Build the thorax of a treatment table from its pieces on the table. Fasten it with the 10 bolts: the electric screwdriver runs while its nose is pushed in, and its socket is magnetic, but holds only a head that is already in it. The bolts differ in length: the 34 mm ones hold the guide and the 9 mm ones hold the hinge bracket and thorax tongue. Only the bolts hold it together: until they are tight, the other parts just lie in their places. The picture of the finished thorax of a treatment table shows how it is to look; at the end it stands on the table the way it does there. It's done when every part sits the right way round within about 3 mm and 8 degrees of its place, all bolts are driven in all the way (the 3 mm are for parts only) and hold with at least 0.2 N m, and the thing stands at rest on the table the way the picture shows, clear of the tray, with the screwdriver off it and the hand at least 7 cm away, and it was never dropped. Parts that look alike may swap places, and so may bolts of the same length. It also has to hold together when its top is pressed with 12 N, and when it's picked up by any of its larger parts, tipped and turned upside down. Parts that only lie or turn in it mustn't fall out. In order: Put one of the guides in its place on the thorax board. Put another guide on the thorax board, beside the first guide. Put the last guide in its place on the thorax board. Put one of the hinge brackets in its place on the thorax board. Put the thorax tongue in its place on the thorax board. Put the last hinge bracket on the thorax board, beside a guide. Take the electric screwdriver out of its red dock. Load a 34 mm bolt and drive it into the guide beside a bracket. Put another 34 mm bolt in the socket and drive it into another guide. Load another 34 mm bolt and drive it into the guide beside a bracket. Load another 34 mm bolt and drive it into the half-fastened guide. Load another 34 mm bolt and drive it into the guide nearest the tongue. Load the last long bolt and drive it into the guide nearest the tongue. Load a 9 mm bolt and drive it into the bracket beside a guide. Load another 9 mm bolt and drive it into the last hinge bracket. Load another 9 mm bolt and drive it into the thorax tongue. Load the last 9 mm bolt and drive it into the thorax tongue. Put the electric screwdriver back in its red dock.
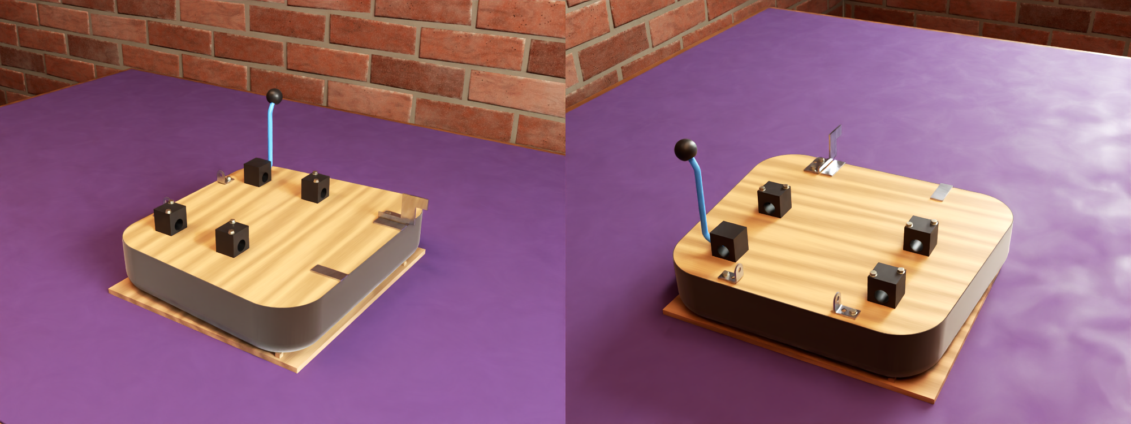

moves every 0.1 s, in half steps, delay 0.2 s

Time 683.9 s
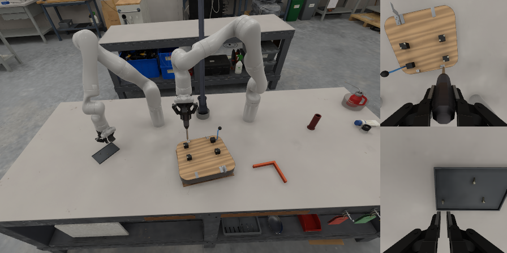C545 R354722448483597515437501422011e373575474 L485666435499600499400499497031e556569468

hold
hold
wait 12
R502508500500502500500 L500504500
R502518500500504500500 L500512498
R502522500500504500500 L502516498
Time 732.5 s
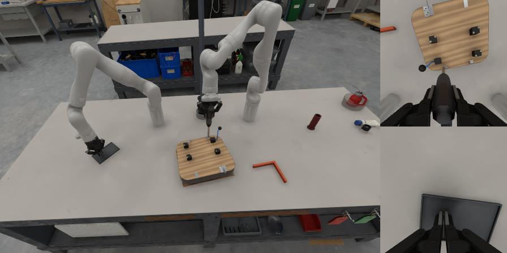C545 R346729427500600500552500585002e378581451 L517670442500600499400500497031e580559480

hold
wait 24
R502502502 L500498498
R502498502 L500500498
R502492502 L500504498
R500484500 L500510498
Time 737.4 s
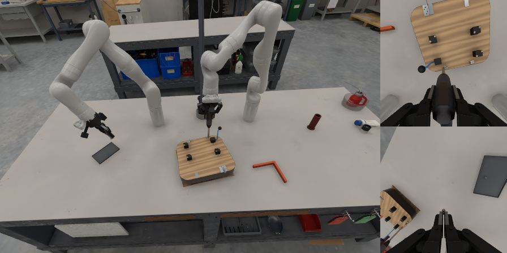C545 R383681421537593501422531555002e389566477 L517672442499600498400499497031e580559480

R551500489473448483500
R551500491472448483500
R551498495470450483500 L502510500
R551498495470450483500
R551500495468450483500 L504512500
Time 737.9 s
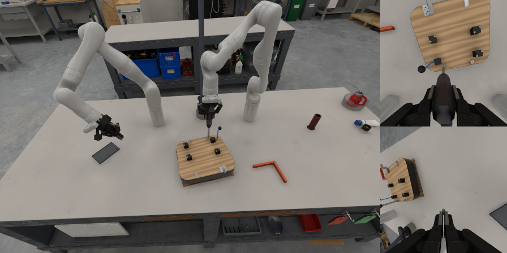C545 R396681418550587501413550503002e381570478 L517672442499600498400499497031e580559480

R551504493466452483500
R549506493466452483500e451530505
R547506493464454482500
R549506491462456482500
R549508489461456484500
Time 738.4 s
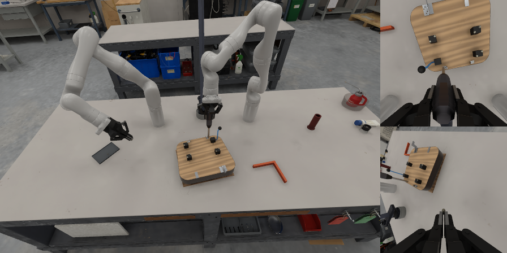C545 R411682416563578502435553445002e372575479 L517673442499600499400499497031e580559480

R549510489459456484500
R549510489459458484500
R549510489457460484500
R551510489457462484500 L502512500
R547512491457464484500
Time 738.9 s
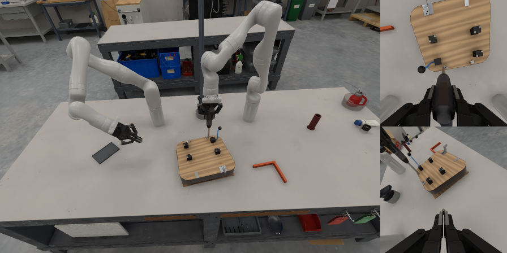C545 R423684413572569502468536412002e358586478 L517673442499600499400499497031e580559480

R543506492461470486500 L502512502
R539492494471478489500
R535480495481486492500
R526478499
R516482500
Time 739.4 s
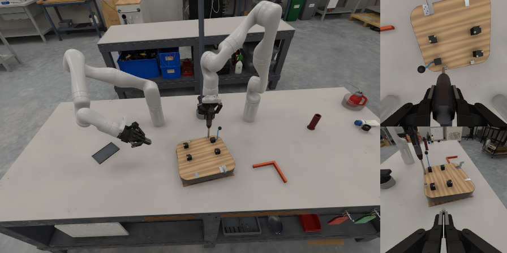C545 R436685410580560502501502400002e347600474 L517673442499600498400499497031e579559480

R506488499500500500500
hold
R500500500
hold
hold
hold
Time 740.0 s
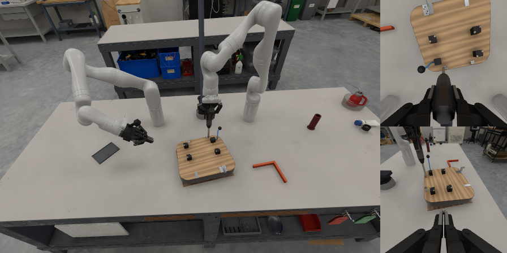C545 R439682410581559502503500400002e348599474 L517673442499600498400499497031e579559480

hold
hold
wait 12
L504506500
L504494500
L504474502
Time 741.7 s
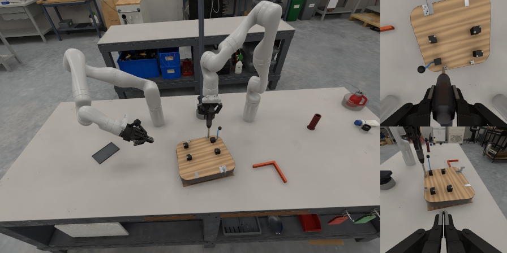C545 R439682410581559502503500400002e348599474 L517673442499600498400499497031e579559480

L504450502
L496426498
L479424488500500504500
L460432478501500512500
L437442462500500520500
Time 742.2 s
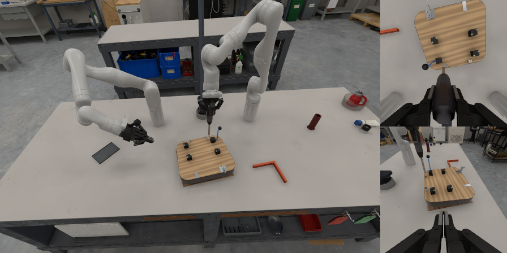C545 R439682410581559502503500400002e348599474 L518665442499600498400499497031e582559482

L424452452500500524500
L417458448499500526500
L415458447499500528500
L415462449499500528500
L417466448499500528500
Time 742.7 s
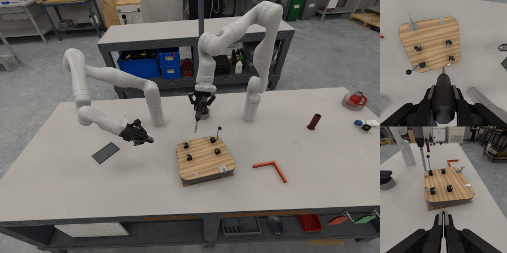C545 R439682410581559502503500400002e348599474 L501649432482598498402482497031e580560478

L416466450499500528500
L418464450497498528500
L426464453497500526500
L438476458498500522500
L448496473500500516500
